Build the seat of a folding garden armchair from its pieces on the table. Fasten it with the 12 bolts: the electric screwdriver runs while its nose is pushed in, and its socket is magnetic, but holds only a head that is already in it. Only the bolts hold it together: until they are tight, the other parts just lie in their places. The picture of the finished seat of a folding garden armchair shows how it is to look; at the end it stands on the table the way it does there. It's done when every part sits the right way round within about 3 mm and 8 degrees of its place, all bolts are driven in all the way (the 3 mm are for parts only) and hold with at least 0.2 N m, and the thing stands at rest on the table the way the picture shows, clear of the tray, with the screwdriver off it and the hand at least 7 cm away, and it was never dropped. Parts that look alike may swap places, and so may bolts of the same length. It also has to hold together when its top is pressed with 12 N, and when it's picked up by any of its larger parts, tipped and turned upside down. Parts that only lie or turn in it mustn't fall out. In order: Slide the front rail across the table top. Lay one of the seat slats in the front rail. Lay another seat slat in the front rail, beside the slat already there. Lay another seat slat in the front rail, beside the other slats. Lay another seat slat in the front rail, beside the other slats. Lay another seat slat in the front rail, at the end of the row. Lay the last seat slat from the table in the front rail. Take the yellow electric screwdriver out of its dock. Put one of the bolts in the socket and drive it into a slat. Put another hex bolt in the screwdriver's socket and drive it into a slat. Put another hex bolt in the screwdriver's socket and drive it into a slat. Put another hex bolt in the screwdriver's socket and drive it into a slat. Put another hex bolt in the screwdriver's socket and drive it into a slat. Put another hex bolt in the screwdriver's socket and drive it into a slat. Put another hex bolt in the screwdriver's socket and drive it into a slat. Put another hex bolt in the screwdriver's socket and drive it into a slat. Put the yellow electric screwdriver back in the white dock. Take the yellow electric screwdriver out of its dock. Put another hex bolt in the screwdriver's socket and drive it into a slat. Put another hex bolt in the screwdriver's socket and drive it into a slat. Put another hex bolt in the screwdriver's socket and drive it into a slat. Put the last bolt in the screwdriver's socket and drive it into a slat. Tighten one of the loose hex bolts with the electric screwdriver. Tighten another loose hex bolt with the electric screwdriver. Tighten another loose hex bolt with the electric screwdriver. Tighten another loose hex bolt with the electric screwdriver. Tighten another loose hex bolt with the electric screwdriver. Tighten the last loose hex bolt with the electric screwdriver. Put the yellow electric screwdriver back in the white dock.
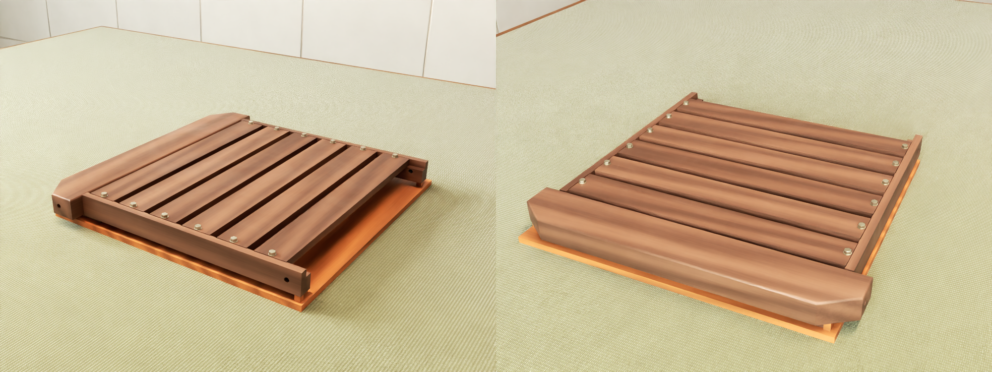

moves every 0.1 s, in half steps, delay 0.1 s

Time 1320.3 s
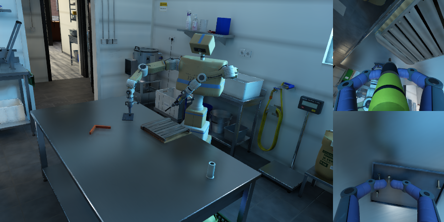C522 R432721770500600507517507402006t500488630i500511631e457622805 L530669727441578521491519402023t500522630i500482630e626594714

L440496540479528516500
L450496534482524516500
L467494523486518511500
L488494510
L499494503
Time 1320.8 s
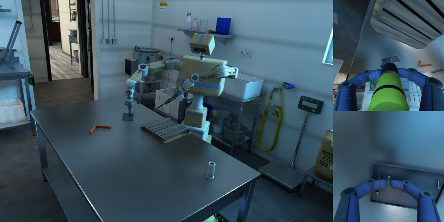C522 R432721770500600507517507402006t500488630i500511631e457622805 L517669735437575522470503405023t500522630i500482630e615596719

hold
hold
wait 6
R504500502
R506502501
R506502501
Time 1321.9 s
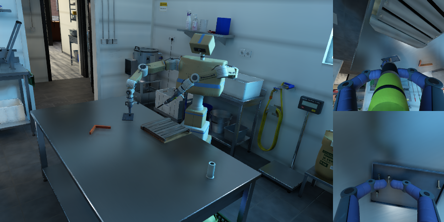C522 R432721770500600507517507402006t500488630i500511631e457622805 L517669736437574522469502405023t500522630i500482630e615596719

R504500502
R504500502
Rt500505500i500496500
R504498502i500496501
R503498501497500499500
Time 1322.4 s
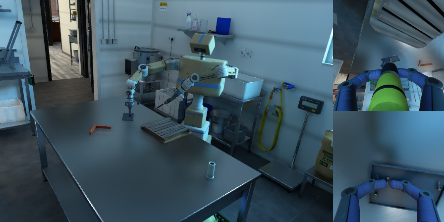C522 R432722770500600507517507402002t500491630i500509630e457623804 L517669736437574522469502405023t500522630i500482630e615596719

R504498500494500499500t500504500i500496501
R504498500493500500500t500500499i500499499
R504498500492500498500t500502498i500497498
R505498497492500498500t500501499i500498499 L503496501
Rt500501500i500500501
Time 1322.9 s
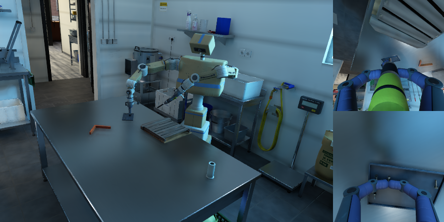C522 R433722769501600501517501401000t500492629i500506630e456622807 L517669736437574522469502405023t500522630i500482630e615596719

Rt500498501i500502501
Rt500497501i500503501
Ri500503500
hold
Ri500502500
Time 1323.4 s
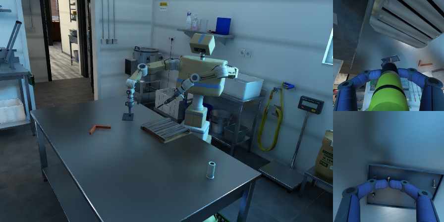C522 R433722768501600500517500401001t500491630i500509630e455622808 L517669736437574522469502405023t500522630i500482630e615596719

Rt500498501
Rt500504501i500496501
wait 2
Rt500500499i500498499
Rt500502498i500495497
hold
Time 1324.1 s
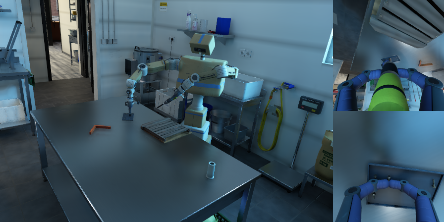C522 R433722768501600500517500401000t500493631i500507631e455622808 L517669736437574522469502405023t500522630i500482630e615596719

Rt500503498
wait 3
R504496502
R504492502
R504484502
R502476503
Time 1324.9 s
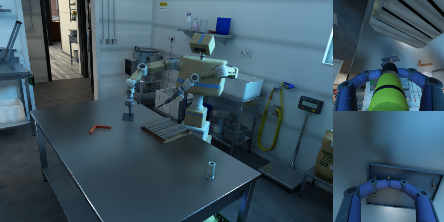C522 R433721768501600500517500401000t500493630i500506630e455622809 L517669736437574522469502405023t500522630i500482630e615596719

R503474505
R504476502
R504480502
hold
hold
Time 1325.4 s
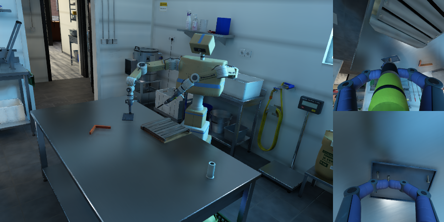C522 R433716769501600500517500401000t500493630i500506630e454619811 L517669736437574522469502405023t500522630i500482630e615596719

hold
hold
hold
hold
hold
hold
Ri500495497
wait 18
R503494501
R512478497498504494500
R526460493496510486500
R539448487494514480500
R550448482496516474500
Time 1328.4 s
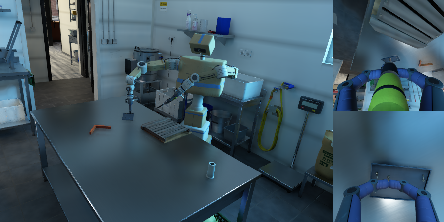C522 R435713768506600498513498401000t500493630i500506630e454618811 L517669736437574522469502405023t500522630i500482630e615596719

R558456475496518472500
R564466471496518472500
R568476469497518473500
R571484469497518473500
R571488469497516473500
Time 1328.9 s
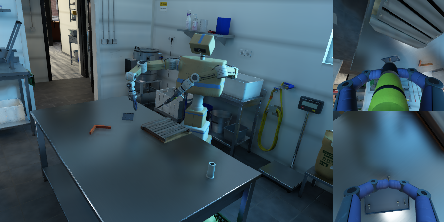C522 R450703760528596492496493400000t500493630i500506630e454616811 L517669735437574522469502405023t500522630i500482630e615596719

R573488470499516472500
R572488468500514474500t500503499
R574488467502516473500
R574488467501514471500 L494500502504496500500
R572490471500514474500e508516486 L485506502509492499500
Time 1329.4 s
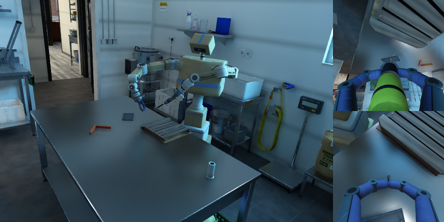C522 R468701751548587486480495402000t500493630i500506630e455620808 L517669736437574522469502405023t500522630i500482630e615596719

R563492476500512478500 L479510504511490498500
R549492483501508483500 L477512505511490495500
R529494493500504488500 L478512507508492497500
R513494499 L483512506
L492504503
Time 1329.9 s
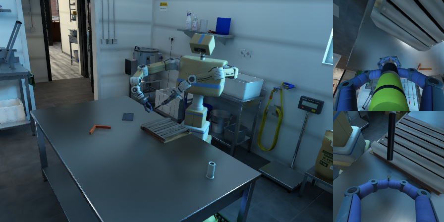C522 R482699745560578482472500404000t500493630i500506631e457624806 L511672736437574524476511404023t500522630i500482630e609601722

hold
hold
hold
L504496502
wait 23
L501500502502498499500
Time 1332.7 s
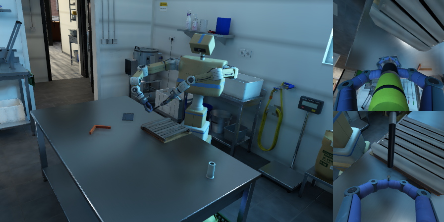C522 R482699745561577482471500404000t500493630i500506631e457624806 L509674737437574523477511403023t500522630i500482630e608602723

L498504504
L497506507502498499500
L497506507502498499500
L496506505503498498500
L498504504
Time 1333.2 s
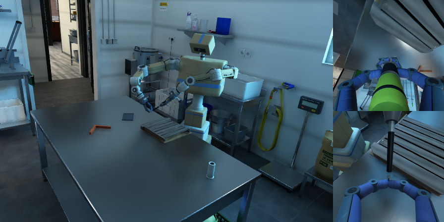C522 R482699745561577482471500404000t500493630i500506631e457624806 L508676737437574524478513403023t500522630i500482630e606604724

L500500504500498500500
L502498503
hold
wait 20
L502496503
hold
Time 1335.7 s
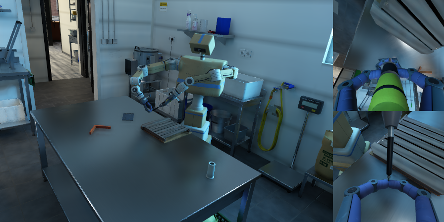C522 R482699745561577482471500404000t500493630i500506631e457624806 L507677738437574524479514403023t500522630i500482630e605605725

L499496503
hold
hold
L503496501
hold
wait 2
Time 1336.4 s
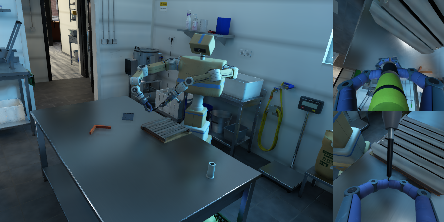C522 R482699745561577482471500404000t500493630i500506631e457624806 L506677738438574524479514403023t500522630i500482630e604606726

L504498500
L506498501
hold
L502494503
hold
hold
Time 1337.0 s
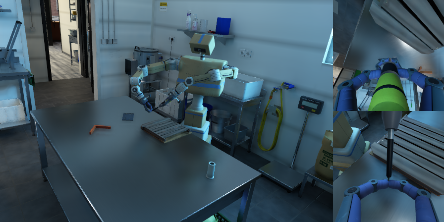C522 R482699745561577482471500404000t500493630i500506631e457624806 L506677738437574524479514403023t500522630i500482630e604606726

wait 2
L506496501
hold
L504496502
hold
Rt500502499 L501494502503498501500
L503496501509494499500
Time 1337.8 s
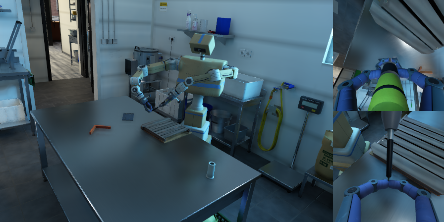C522 R482699745561577482471500404000t500493630i500506631e457624806 L506677738437574524480514403023t500522630i500482630e604606726

L506496501511492498500
R504496502 L507498503494506502500
L505498504480516506500
L502496503492506503500
L503494501510492496500
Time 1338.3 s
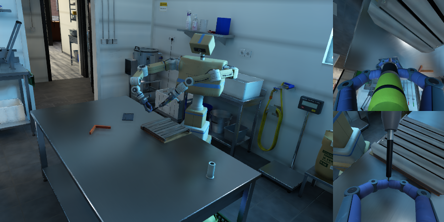C522 R482699745561577482471500404000t500493630i500507631e457624806 L506678738437574523476510403023t500522630i500482630e604606726

hold
L503496501500500500500
L504496502
L504496502498502501500
hold
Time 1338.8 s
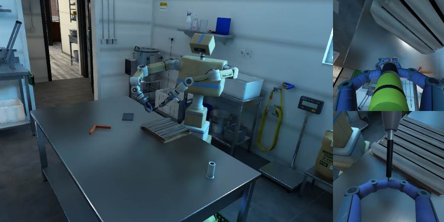C522 R482699745561577482471500404000t500493630i500507631e457624806 L506677738438574524480514403023t500522630i500482630e604606726

hold
Ri500494496
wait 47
Rt500501499i500497498
Rt500501500i500499500
Rt500498500i500502500
Rt500495500i500505500
Rt500492500i500508500
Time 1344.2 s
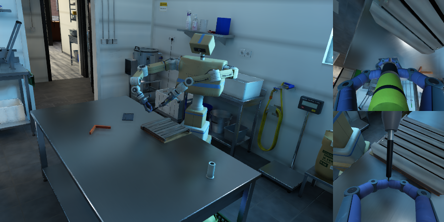C522 R482699745561577482471500404000t500492630i500507631e457624806 L506677738438574524479514403023t500522630i500482630e604606726

Rt500494500
Ri500504500
hold
Rt500499500i500501500
hold
R494490506499500503500 L513488499
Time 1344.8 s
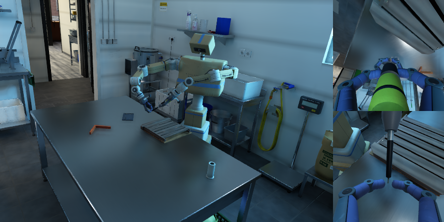C522 R482699745561577482471500404013t500485630i500514631e457624806 L506678738438574524479514403023t500522630i500482630e604606726

R480476513499500506500 L529476493499498498500
R458472527500494514500t500501500i500499500 L549470483502494492500
R434484542497484528500e489458509 L566472473506486484500
R419500552497478540500t500502499i500497499 L572478464509480477500
R414506555499474543500t500503498i500495497 L576486459510474470500
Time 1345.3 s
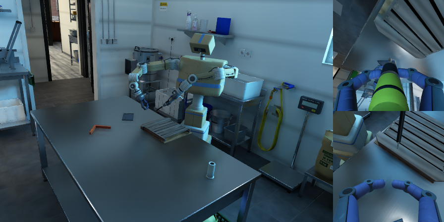C522 R473696750553583484476496403012t500485630i500514631e454618809 L514673734441577522485517403023t500522630i500482630e611601721

R412508556502472544500 L578490455509470466500
R408506556503472546500t500503499i500496498 L580492451509468466500
R413504553505472544500 L579494452507468467500e509470504
R415504552508472542500e496478509 L580494451505466466500
R428504543509476537500t500501500 L580492454503466467500
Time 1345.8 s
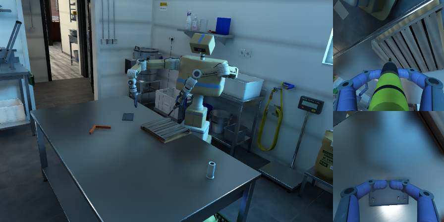C522 R446699766518598495506494400003t500489628i500509628e452612816 L536672721461591514520524405023t500522630i500482630e617592719

R446500534506482527500t500501500i500499500 L580488454501464468500
R471498521504490517500t500499502i500502503 L580488454500464469500e499474506
R488498510 L583492455500462469500
R499496503 L581494453498462471500
R504498502501500502500 L583494455496464472500
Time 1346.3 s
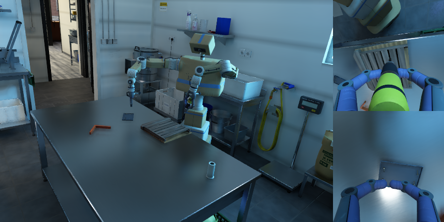C522 R435700772502600500517499402004t500489630i500509630e451608818 L555670709481598507552516416023t500522630i500482630e620586719

Ri500501500 L572492461493468474500
L554492473494474480500
L536494482497484488500
L519494493498492494500
hold
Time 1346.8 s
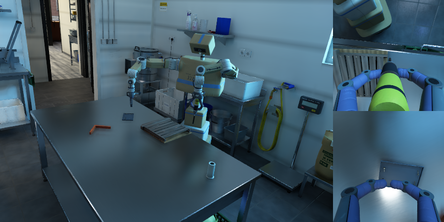C522 R435700772501600500517500402006t500489630i500511631e451609818 L571670700499600500573501432023t500522630i500482630e620584720

hold
hold
hold
hold
hold
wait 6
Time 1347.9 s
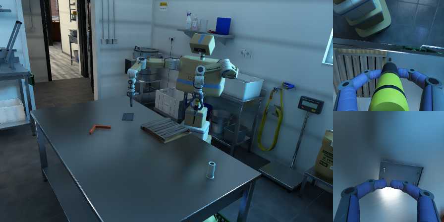C522 R435700772501600500517500402006t500489630i500511631e451609818 L571670700500600500573500432023t500522630i500482630e620584720

hold
hold
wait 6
B500500498
B497498487
B493494470
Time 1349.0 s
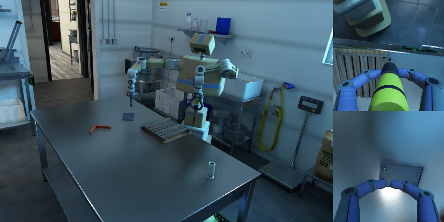C522 R435700773501600500517500401006t500489630i500511631e451609818 L570670700500600500573500432023t500522630i500482630e620584720

B489491454
B488490449
B489491453
B492494467
hold
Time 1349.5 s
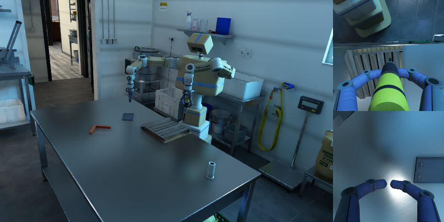C522 R428700805501600500501500400006t500489630i500511631e452609845 L551669712500600500561500421023t500522630i500482630e604584723

hold
hold
hold
hold
hold
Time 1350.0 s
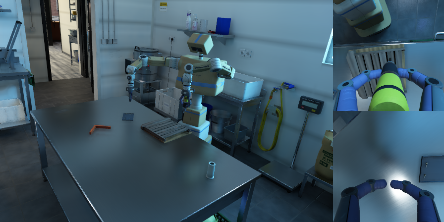C522 R429700807501600500500500400006t500489630i500511631e453609849 L550670712500600500560500420023t500522630i500482630e601584724

hold
hold
R503496501
hold
hold
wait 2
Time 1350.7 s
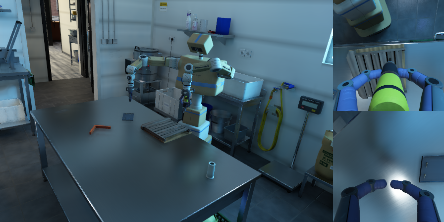C522 R429700807501600500500500400006t500489630i500511631e453609849 L550670712500600500561500420023t500522630i500482630e602584724

hold
hold
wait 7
L495498510505500497500
L480502525514500489500
L472510530517500487500e418532569
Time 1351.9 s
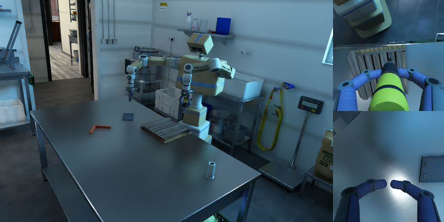C522 R429700807501600500500500400006t500489630i500511631e453609849 L549670713502600503561501420023t500522630i500482630e600585725

L476514525511500491500
L491510513505500497500
L502504503502500499500
L506498501
hold
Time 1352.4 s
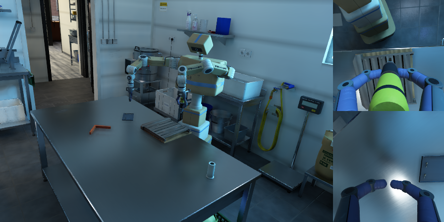C522 R429700807501600500500500400006t500489630i500511631e453609849 L544673717509599511561503421023t500522630i500482630e588590735

hold
hold
hold
hold
hold
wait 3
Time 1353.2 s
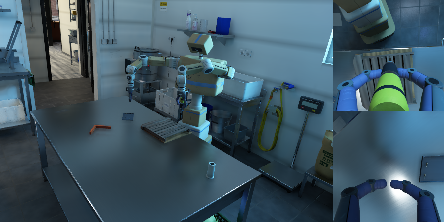C522 R429700807501600500500500400006t500489630i500511631e453609849 L544673717509599510561503421023t500522630i500482630e588590735

hold
hold
hold
hold
hold
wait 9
